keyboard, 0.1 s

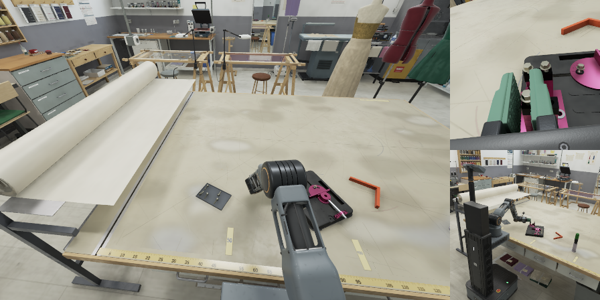R 303 640 593, 91 3 42, 42 -5 -90, 13. Base. Camera 1502, 0 64 77, 100 0 0

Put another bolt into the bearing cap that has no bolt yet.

> z15
